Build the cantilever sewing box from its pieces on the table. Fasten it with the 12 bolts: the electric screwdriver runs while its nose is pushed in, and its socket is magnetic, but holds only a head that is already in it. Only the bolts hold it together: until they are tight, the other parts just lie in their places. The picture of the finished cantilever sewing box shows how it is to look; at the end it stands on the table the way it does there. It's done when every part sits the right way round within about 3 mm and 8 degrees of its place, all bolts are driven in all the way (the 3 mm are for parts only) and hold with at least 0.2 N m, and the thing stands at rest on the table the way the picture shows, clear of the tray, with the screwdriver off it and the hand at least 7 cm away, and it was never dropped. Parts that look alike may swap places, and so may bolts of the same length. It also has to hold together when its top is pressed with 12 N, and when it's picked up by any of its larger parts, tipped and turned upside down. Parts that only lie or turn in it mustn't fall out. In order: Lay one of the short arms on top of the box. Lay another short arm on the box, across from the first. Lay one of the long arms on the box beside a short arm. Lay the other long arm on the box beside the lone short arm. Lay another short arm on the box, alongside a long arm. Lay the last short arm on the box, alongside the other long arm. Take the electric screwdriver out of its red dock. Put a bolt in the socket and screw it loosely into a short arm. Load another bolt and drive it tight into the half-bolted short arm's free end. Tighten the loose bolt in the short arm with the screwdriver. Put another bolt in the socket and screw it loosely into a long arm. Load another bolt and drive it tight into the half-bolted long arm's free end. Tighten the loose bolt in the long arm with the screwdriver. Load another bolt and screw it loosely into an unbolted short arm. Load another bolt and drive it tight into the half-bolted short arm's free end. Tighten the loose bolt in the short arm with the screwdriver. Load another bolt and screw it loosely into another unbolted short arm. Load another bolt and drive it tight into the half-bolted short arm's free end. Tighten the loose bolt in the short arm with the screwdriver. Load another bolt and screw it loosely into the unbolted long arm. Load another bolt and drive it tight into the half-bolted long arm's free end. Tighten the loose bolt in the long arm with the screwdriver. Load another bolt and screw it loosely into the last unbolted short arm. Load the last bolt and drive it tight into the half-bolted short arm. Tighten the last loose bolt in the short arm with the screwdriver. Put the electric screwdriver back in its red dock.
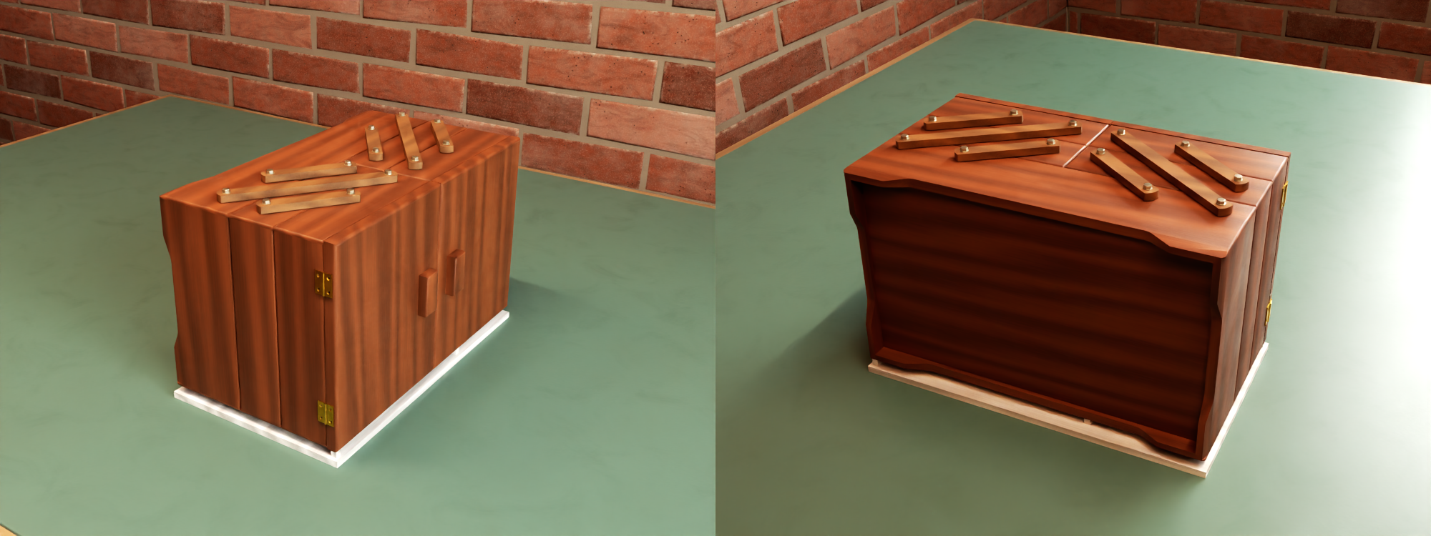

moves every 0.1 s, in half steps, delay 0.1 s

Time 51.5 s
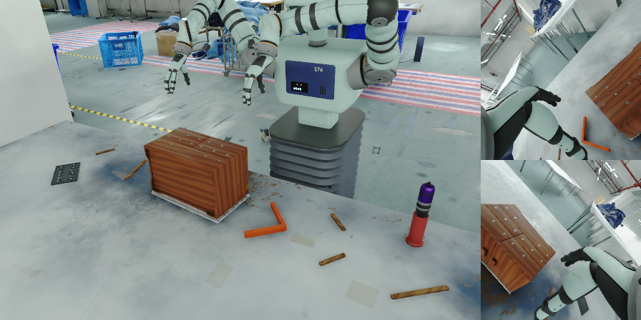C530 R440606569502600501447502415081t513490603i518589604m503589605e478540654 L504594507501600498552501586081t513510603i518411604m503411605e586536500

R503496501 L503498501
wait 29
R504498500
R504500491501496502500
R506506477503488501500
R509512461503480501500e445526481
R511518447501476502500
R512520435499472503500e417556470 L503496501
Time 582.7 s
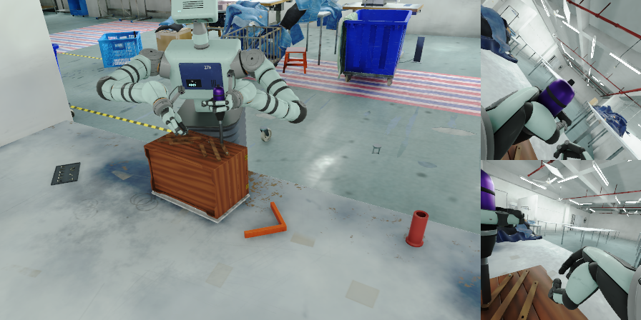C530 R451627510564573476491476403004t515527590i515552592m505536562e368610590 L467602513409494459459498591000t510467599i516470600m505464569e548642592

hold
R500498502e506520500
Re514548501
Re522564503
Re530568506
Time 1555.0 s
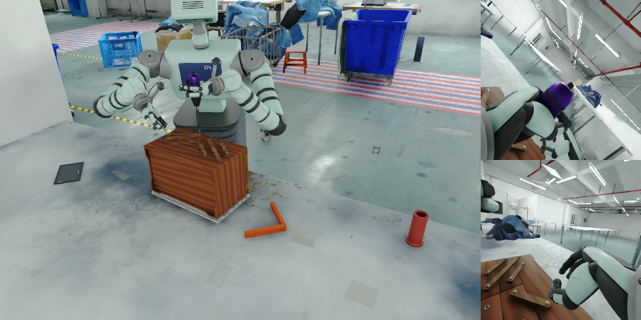C530 R432627524565572476492476403005t515527590i515552591m506536562e355633602 L446597537401494484485493599000t511462597i517473597m505463569e528655591

hold
Li504519484
hold
hold
Li504518486
hold
hold
Li504519484
hold
hold
Li504518486
hold
hold
Li504519484
hold
hold
Li504518486
hold
hold
Li504519484
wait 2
Li504518486
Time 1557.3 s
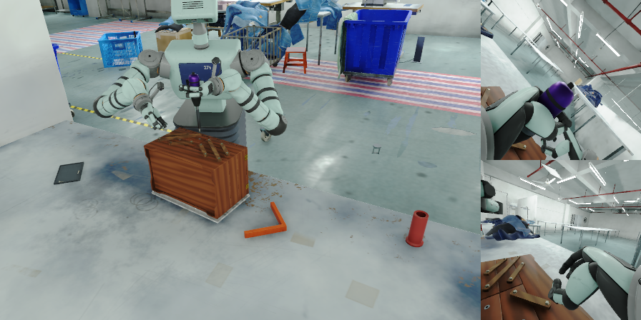C530 R432627524565572476492476403005t515527590i515552591m506536562e355633602 L446597537401495484485493599000t511462597i517473597m505463569e528655591

hold
hold
Li504519484
hold
hold
Li504518486
hold
hold
Li504519484
hold
hold
Li504518486
hold
hold
Li504519484
hold
hold
Li504518486
hold
hold
Li504519484
hold
hold
Li504518486
hold
hold
Li504519484
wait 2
Li504518486
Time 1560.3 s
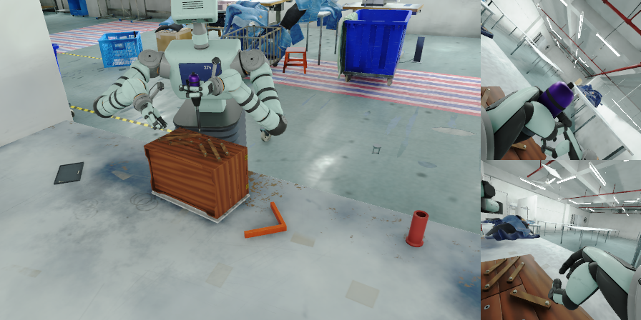C530 R432627524565572476492476403005t515527590i515552591m506536562e355633602 L446597537401495484485493599000t511462597i517473598m505463569e528655591

hold
hold
Li504519484
hold
hold
Li504518486
hold
hold
Li504519484
hold
hold
Li504518486
hold
hold
Li504519484
hold
hold
Li504518486
hold
hold
Li504519484
hold
hold
Li504518486
hold
hold
Li504519484
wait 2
Li504518486
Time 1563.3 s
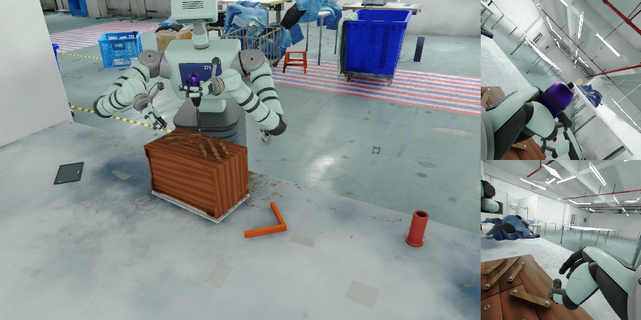C530 R432627524565572476492476403005t515527590i515552591m506536562e355633602 L446597537401495484485493599000t511462597i517473597m505463569e528655591

hold
hold
Li504519484
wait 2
Li504518486
hold
L498498502
L496500502i504519484
L494502502
L496502500
Li504518486
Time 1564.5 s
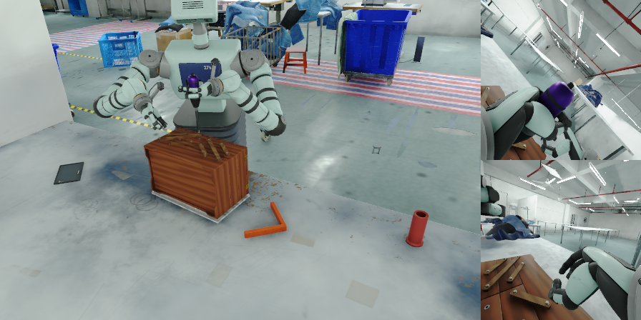C530 R432627524565572476492476403005t515527590i515552591m506536562e355633602 L445598537401495484485493599000t511462597i517474597m505463569e528656592

L500500504
L500500504
Li504519484
L498498502
hold
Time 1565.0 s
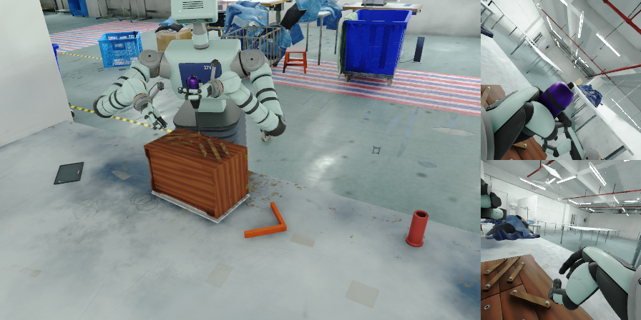C530 R432627524565572476492476403005t515527590i515552591m506536562e355633602 L445599537401495484485493599000t511462597i517473597m505463569e528656592

Li504518486
hold
hold
Li504519484
hold
hold
Li504518486
hold
hold
Li504519484
hold
hold
Li504518486
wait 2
Li504519484
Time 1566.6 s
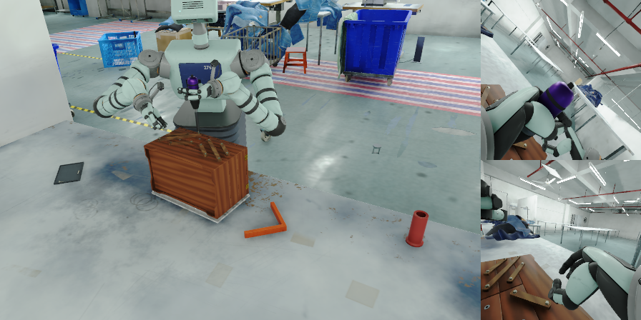C530 R432627524565572476492476403005t515527590i515552591m506536562e355633602 L445599537401495484485493599000t511462596i517473598m505463569e528656592

hold
hold
L500498504i504518486
hold
hold
